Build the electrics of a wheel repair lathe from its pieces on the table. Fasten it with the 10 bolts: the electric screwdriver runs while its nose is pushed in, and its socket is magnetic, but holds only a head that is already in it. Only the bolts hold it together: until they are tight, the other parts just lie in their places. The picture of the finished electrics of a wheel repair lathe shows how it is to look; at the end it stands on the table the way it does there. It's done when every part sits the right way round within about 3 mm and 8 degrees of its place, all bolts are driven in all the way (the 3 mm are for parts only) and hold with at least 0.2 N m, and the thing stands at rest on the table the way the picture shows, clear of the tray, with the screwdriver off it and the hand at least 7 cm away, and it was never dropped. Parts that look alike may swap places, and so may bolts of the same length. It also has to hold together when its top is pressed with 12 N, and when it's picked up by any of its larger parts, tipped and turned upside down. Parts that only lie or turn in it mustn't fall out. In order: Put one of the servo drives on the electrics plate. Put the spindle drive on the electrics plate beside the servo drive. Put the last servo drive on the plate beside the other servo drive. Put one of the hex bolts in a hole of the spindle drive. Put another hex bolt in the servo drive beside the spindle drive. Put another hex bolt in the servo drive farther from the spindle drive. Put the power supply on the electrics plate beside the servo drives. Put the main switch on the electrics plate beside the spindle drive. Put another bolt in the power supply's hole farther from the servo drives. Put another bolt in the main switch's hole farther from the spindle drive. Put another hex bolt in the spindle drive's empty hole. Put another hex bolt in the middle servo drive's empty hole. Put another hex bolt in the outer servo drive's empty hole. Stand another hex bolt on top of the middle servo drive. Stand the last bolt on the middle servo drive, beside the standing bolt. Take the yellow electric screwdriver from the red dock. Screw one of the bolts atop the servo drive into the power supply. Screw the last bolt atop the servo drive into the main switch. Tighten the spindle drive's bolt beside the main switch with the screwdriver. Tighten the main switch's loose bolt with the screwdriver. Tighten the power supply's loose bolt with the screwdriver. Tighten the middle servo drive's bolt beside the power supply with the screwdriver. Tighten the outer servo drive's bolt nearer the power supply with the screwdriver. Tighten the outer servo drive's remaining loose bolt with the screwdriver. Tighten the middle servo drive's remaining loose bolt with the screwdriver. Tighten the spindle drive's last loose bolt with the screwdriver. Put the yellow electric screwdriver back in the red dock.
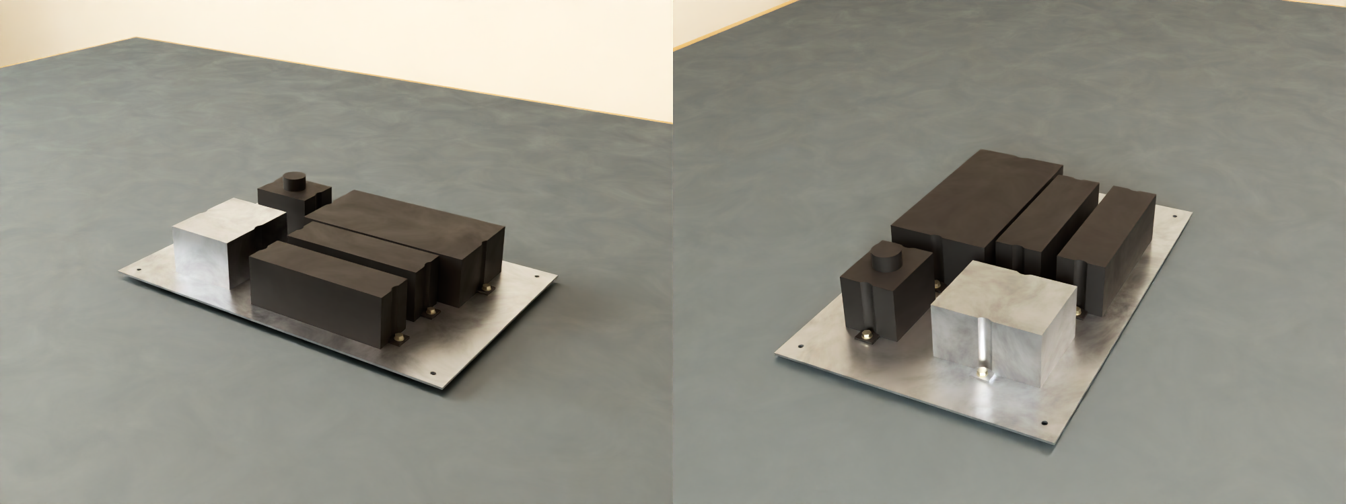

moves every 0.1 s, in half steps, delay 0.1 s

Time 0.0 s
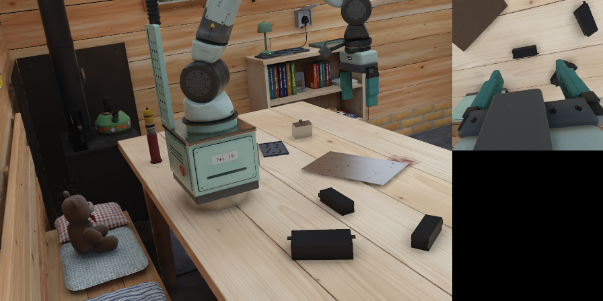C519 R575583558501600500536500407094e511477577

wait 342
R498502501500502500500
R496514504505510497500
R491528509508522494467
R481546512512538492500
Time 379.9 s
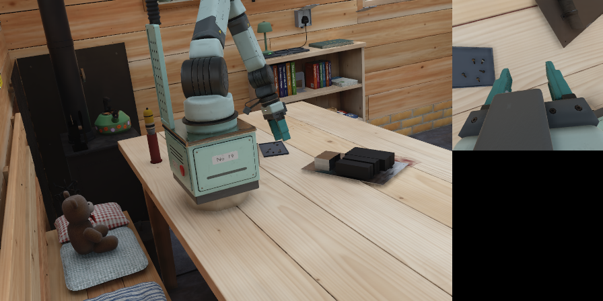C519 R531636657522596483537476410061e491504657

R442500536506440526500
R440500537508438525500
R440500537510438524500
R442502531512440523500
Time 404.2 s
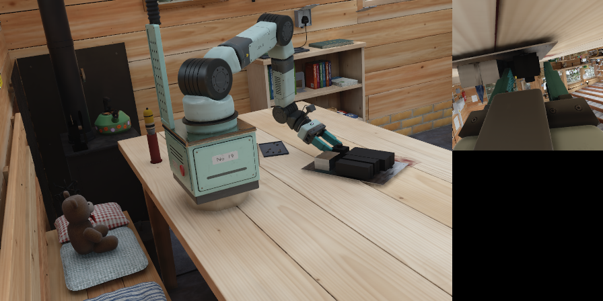C519 R576646648564551442568500574054e533540656

R475484521
hold
R500500500
hold
hold
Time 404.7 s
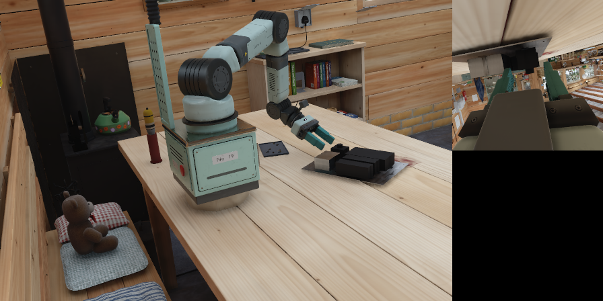C519 R571644652564551442567500574054e530538658

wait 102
R496494504
R489484510500502500500
R482480513503510496500
R476486514504524494500
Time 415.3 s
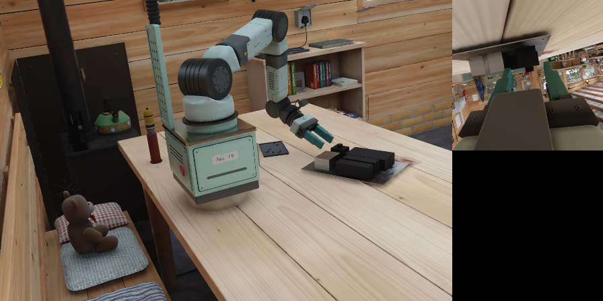C519 R570642653563551441568500573054e529537658

R469492518504538491476
R461494524507550487500
R456496529506558486500
R454500534506562486500
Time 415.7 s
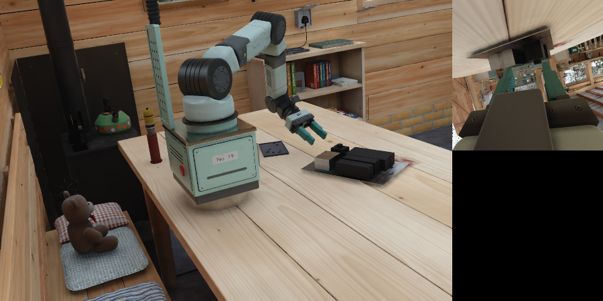C519 R564640657549549428585492552043e527540660

R454504534505562488500e509554504
R452502535506564490500
R452502535505564493500
R450504538506566495500
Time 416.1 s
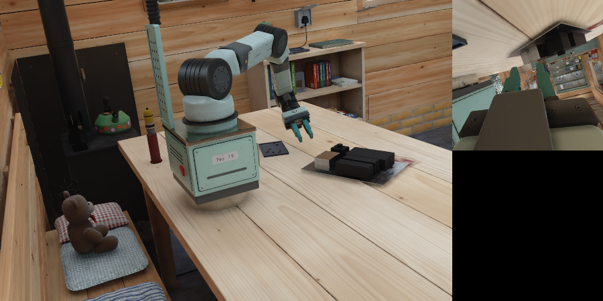C519 R554640664520549415598483513030e528551662

R450506538505564497500
R449506541506562499500
R447506542508562503500
R450508543508564507500
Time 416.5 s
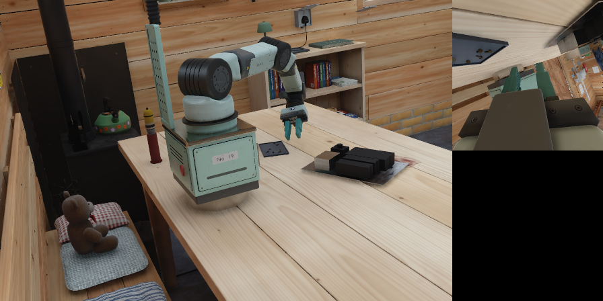C519 R542640674475554420589480459030e531561661

R453510545508564512500
R454510547510562515500
R460508545511554517500
R469508536511544517500
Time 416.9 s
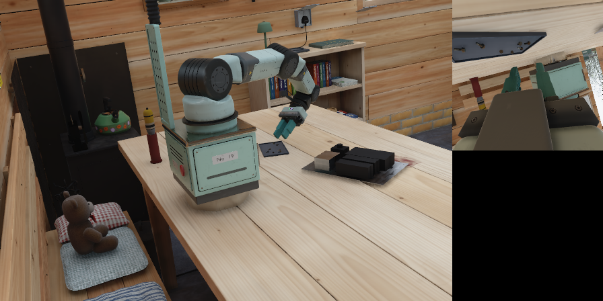C519 R532642683441555440565488425030e536567656

R477514525509530513500
R484524512505514506500
R491524504503506501500
hold
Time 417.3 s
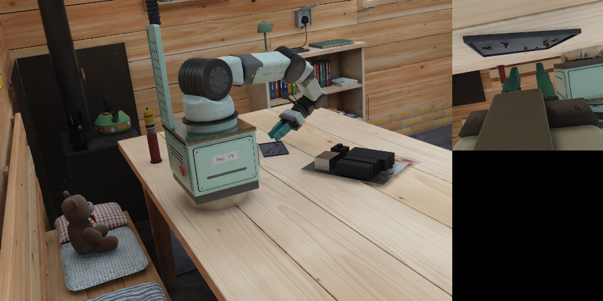C519 R525645691422550464542500409030e540570652

R500502500500500500500
hold
hold
hold
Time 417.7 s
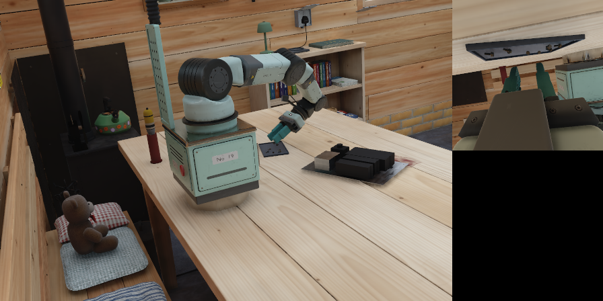C519 R525646691421550465541500409030e540571652

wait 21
R500500500500500500482
R499504498
R496506497
R496508496
R494508496
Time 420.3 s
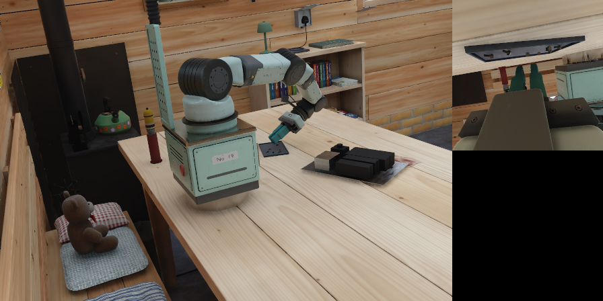C519 R525647691421550465541500409012e540571652

R494508496
R496506496
R496506493
R497506495
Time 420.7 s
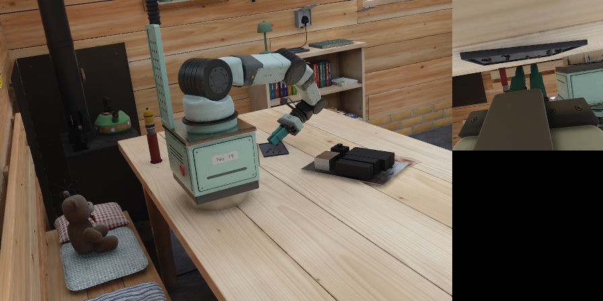C519 R524649690421550465541500409012e540571652

R496508496
R494508496500502500500
R494508496
R494506496
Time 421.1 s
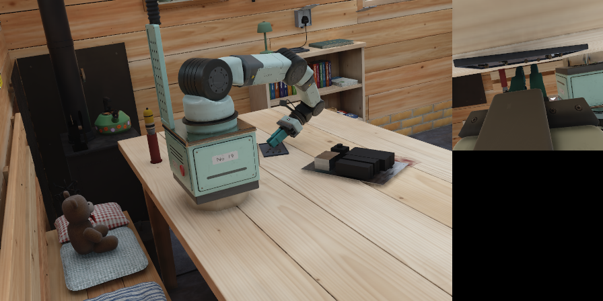C519 R522651689421550465541500409012e541571651

R494506496
R494508496
R496508497
R500506500
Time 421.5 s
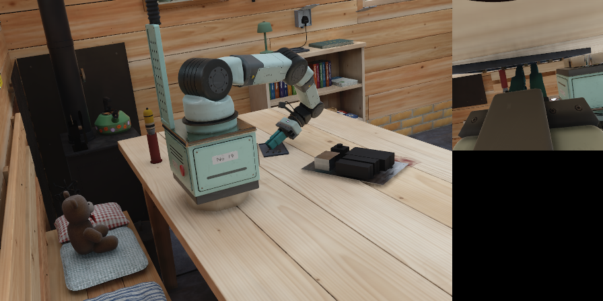C519 R521652688421550465540500408012e541571651

R501504502
R500500500
hold
hold
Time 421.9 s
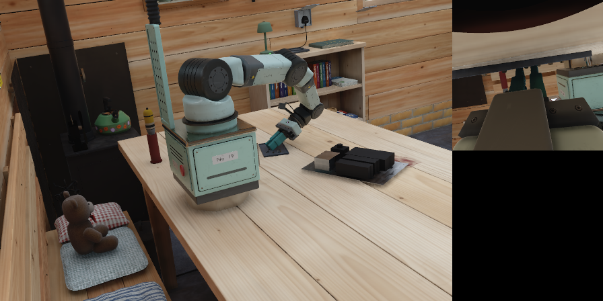C519 R521653688421550465540500408012e541572651

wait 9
R498498501
R496498506
R496500509
hold
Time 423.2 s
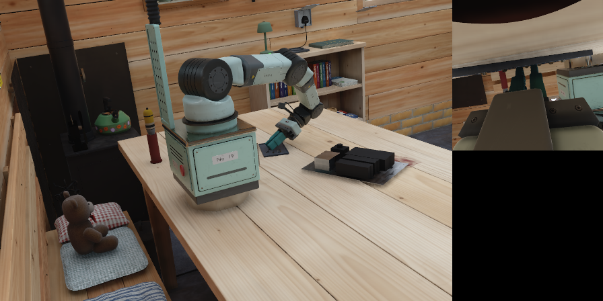C519 R521652688421550465540500408012e541571651

R499500503
hold
hold
hold
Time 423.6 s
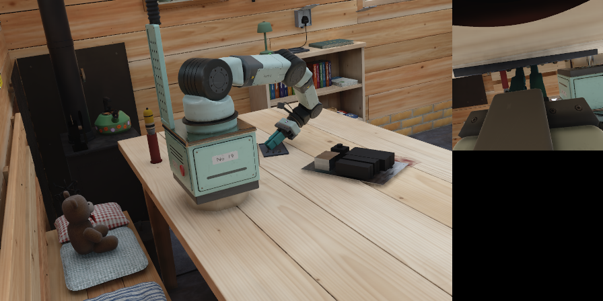C519 R520653689421550465540500408012e540572652

hold
hold
hold
R501500497500494500500
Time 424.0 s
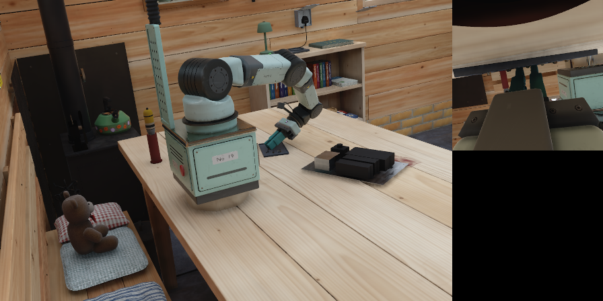C519 R520653689421550465540500408012e540572652

R500500496500484500500
R500500496500478500500
R502500495500476500500
R502500495500484500500
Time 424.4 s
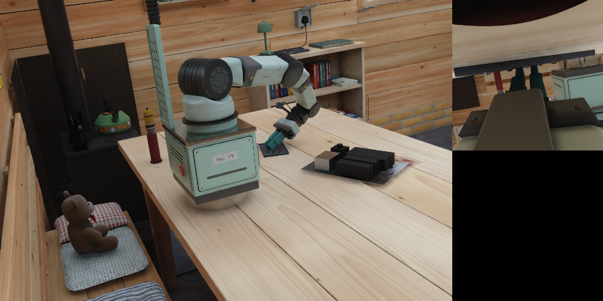C519 R520652688425551458549500413012e537574654

R501502497500492500500
R500504500
R498506501
R500500500
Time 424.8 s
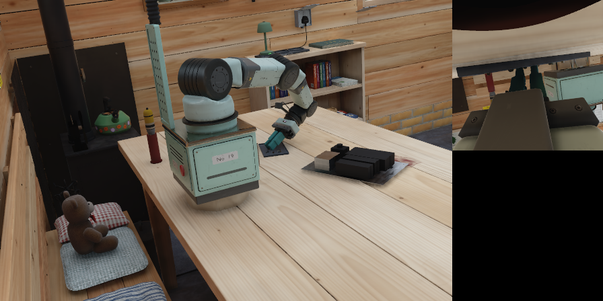C519 R521653688428550452556500417013e535576656

hold
hold
hold
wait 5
R500500500500500500510
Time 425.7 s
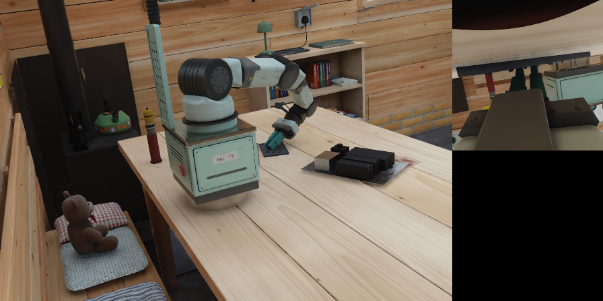C519 R521653688428551452556500417012e535575656

R498490501
R498478501
R500478500
hold
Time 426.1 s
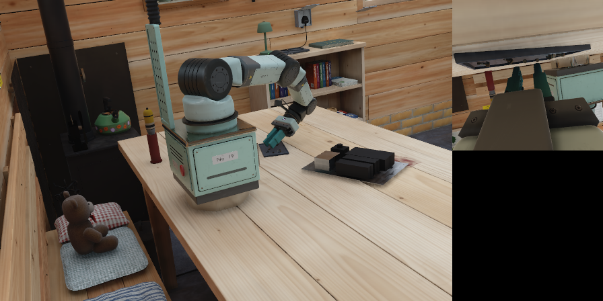C519 R521650688428551452556500417022e535573656

hold
hold
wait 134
R501502502500500500490
R499504503
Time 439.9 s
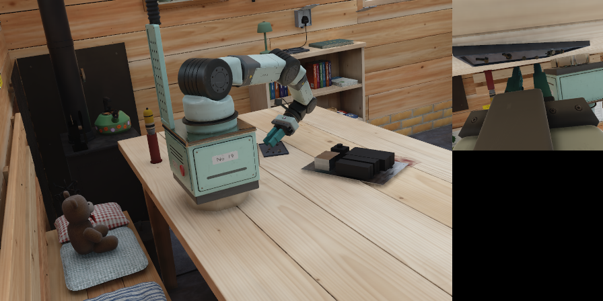C519 R521649688428551452556500417022e536572656

R499506503
R499508503500502500500
R501508502
R501508502
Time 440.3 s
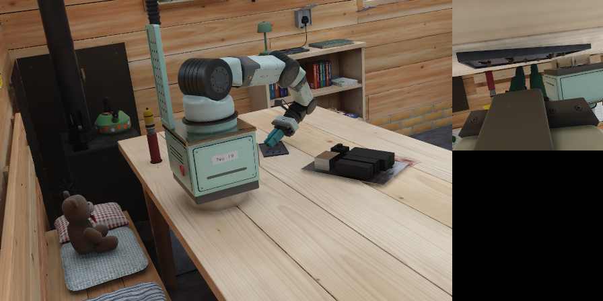C519 R521650688428550452556500417012e535573656

R499508503
R498506501
R500504500
R500504500
